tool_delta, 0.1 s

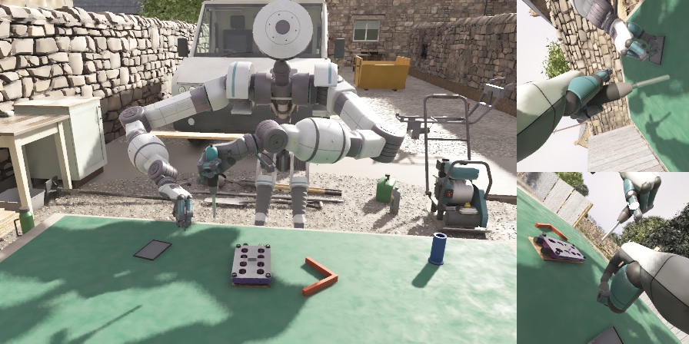R -244 602 1170, 15 83 -53, 47 -53 -71, 0, tips 25 49 133, 28 67 136, 9 55 82. L -169 383 1048, -53 39 -75, 82 4 -56, 0, tips 85 -118 97, 30 -39 89, 7 -40 73. Base. Camera 689, 0 33 95, 100 0 0

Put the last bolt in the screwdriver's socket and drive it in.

R490489503509507516500t501504498i500497499m500500500 L500500499500501500500t498500500i501500493m500495498 B500500500
